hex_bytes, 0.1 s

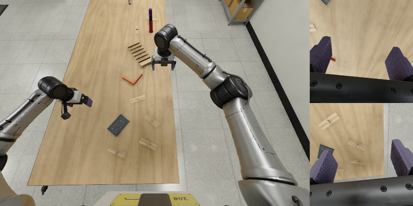R 45 490 409, 0 100 0, 100 0 0, 94. L -412 569 223, 0 100 0, -100 0 0, 94. Base. Head 0 69. Camera 1612, 0 93 37, 100 0 0

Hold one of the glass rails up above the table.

80080080080080080000080F7798587FF7FE84A6CF800800800800800
